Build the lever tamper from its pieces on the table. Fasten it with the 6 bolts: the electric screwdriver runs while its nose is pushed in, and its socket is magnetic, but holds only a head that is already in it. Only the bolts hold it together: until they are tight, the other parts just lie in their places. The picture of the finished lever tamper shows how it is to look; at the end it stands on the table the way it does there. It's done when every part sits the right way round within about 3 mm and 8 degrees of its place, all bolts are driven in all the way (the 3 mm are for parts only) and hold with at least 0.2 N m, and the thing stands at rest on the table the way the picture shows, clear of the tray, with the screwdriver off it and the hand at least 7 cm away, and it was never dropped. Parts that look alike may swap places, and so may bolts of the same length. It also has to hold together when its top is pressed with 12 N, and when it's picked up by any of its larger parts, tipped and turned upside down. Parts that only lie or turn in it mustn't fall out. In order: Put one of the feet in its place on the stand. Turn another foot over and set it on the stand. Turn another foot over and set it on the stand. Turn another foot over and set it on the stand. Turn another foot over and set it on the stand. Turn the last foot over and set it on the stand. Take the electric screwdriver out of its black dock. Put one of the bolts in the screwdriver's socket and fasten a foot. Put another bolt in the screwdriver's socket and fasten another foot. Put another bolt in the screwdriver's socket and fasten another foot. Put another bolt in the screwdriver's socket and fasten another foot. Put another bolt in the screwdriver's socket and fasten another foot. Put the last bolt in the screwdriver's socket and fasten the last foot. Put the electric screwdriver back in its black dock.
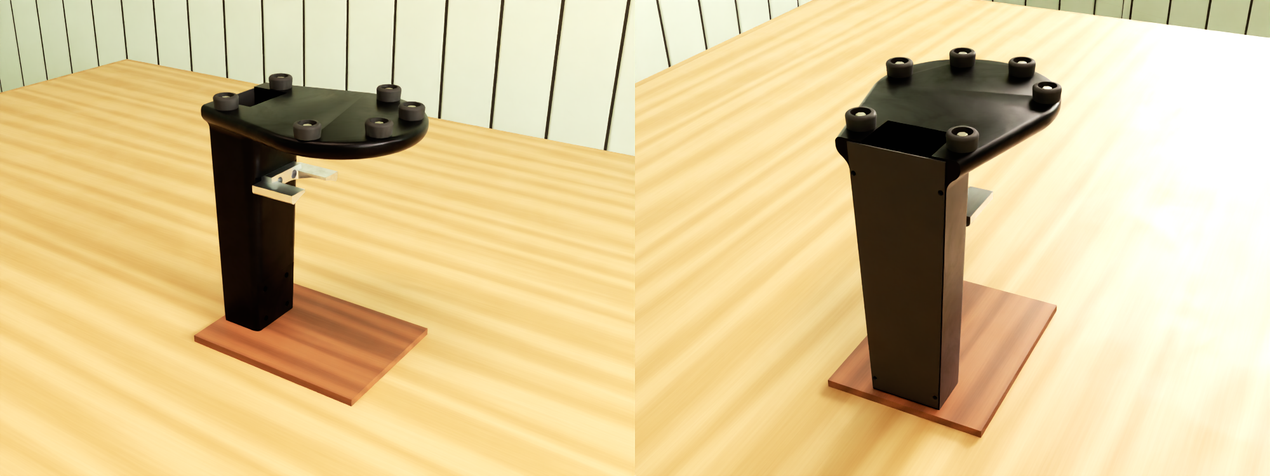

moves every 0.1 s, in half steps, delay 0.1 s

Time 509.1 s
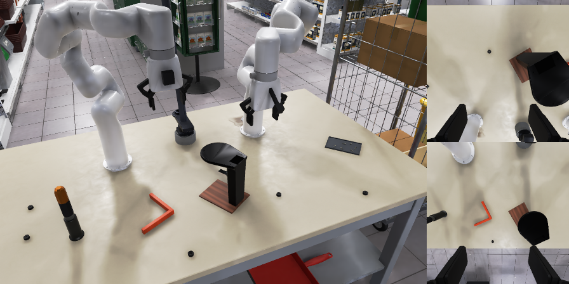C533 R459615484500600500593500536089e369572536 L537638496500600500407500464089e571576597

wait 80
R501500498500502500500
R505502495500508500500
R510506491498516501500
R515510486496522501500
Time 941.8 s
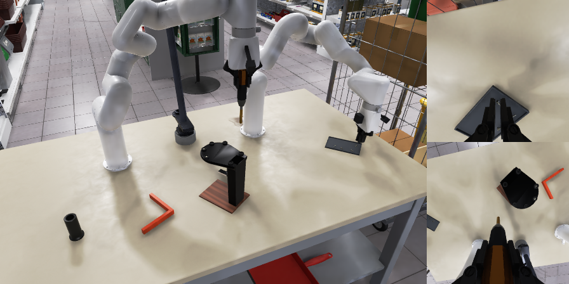C533 R520608511500600499401500483030e429583547 L659701560497600501520501402008e588590617

hold
hold
hold
hold
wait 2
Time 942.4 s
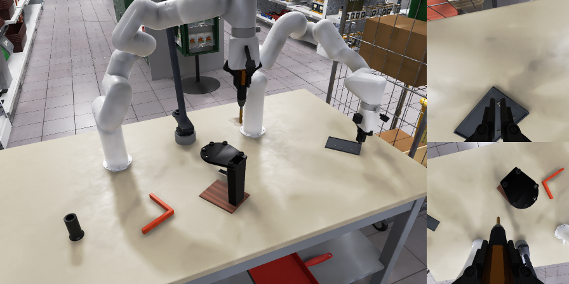C533 R520608511500600499401500483030e429583547 L659701560500600500520500402008e586588616

hold
hold
hold
L500500500
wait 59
L498500499500496500500
L491502496500486500500
L483504492500472500500
L476508488500458500500
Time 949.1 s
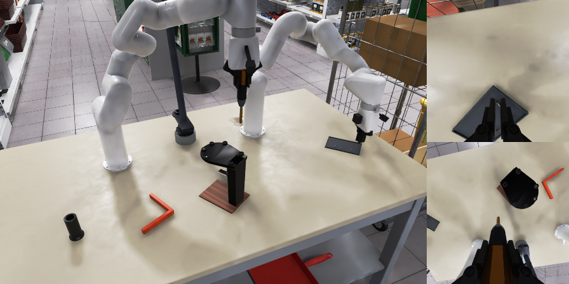C533 R520608511500600499401500483030e429583547 L658701559499600500528500404008e586587615

L474510486500450500500
L475514486500452500500
L481516491500462500500
L488516493500480500500
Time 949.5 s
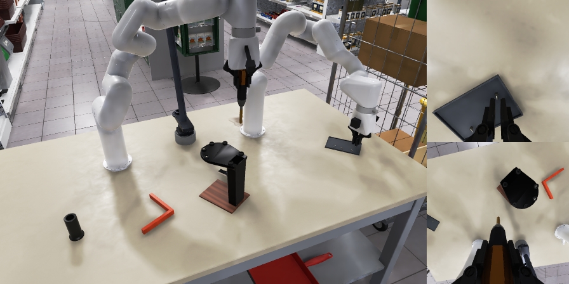C533 R520608511500600499401500483030e429583547 L653703557500600500556500417008e584585612

L495516497
L498514499
L499510498
hold
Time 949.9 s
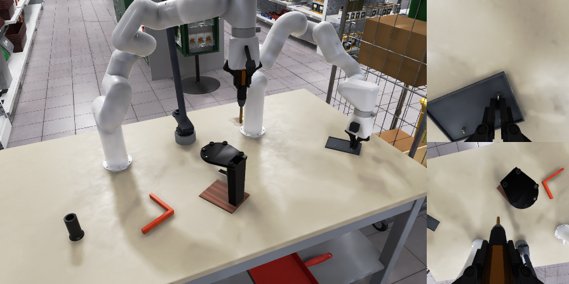C533 R520608511500600499401500483030e429583547 L651707555499600500564500423008e586586611

L501504502
hold
L500504500500500500495
hold
hold
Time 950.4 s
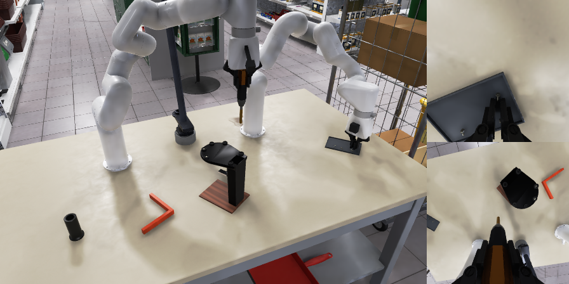C533 R520608511500600499401500483030e429583547 L652707555500600500563500423008e586586611

L501504502500500500490
L499498502
Le498498494
L500502500
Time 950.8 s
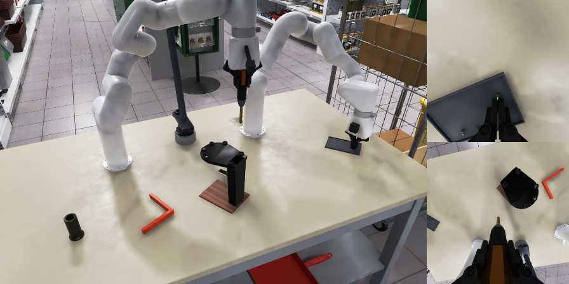C533 R520608511500600499401500483030e429583547 L652707556500600500564500423002e586586611

hold
L500502500
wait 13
L500496500
L500490500
L498482499500498500500
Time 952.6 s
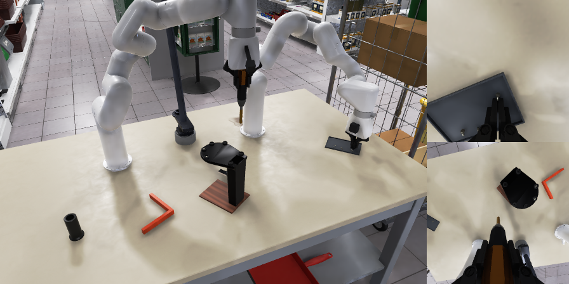C533 R520608511500600499401500483030e429583547 L652707556500600500564500423002e586586611

L491474498499492504500
L475466492497482511500
L455462485496470516500
L429462476496456524500e461474488
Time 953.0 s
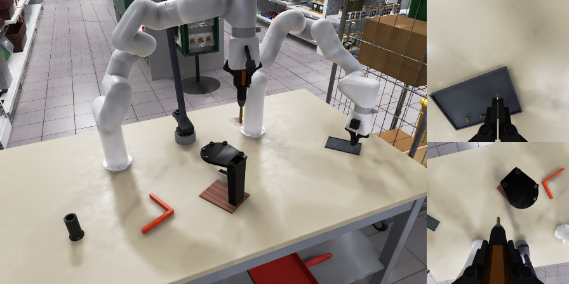C533 R520608511500600499401500483030e429583547 L648700554495600498571502429002e580582611

L415464469496446532500
L403466464498440538500
L400470461502438539500e466482482
L405468462505440540500
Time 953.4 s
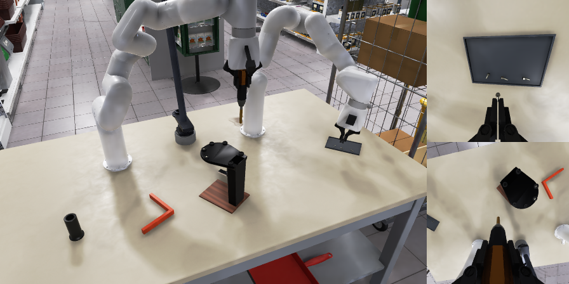C533 R520608511500600499401500483030e429583547 L632694549478597492589517458002e573578608

L410468466509444541500e470486479
L411468470511446542500
L404468466514446546500
L400466469519446547500
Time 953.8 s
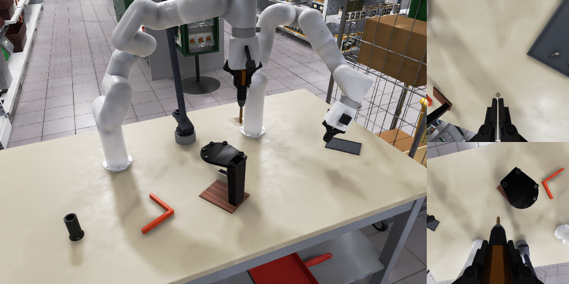C533 R520608511500600499401500483030e429583547 L611687541456588483589545500002e565574603

L397464472523450548500e456486458
L403464472525452547500
L410468475525456547500
L408466473528458550500
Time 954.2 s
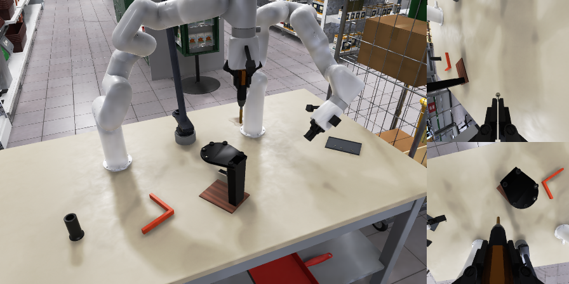C533 R520608511500600499401500483030e429583547 L590680535436573476562567541002e555571593

L403466470533460553500
L402464466537464554500
L404464466539466554500e478502481
L407466469539472552500
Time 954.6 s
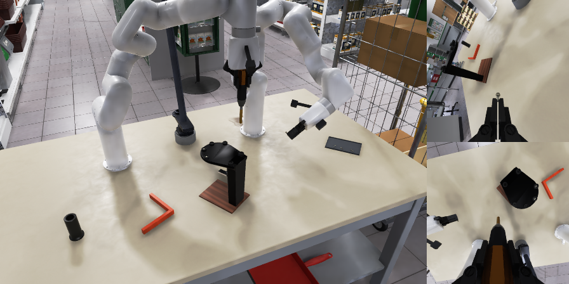C533 R520608511500600499401500483030e429583547 L569672528421553470519568571002e548571586

L409468471537476552500
L407470471539478554500
L405472470544482554500e498500501
L405470470543486553500e501500504
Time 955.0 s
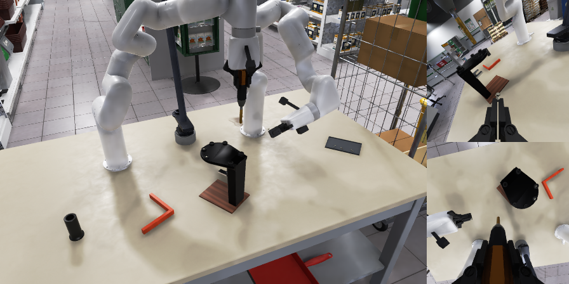C533 R520608511500600499401500483030e429583547 L549665521411530466481544588002e544571583

L413466470540490547500
L424468471530494535500
L435474474521496525500
L454484483510498516500
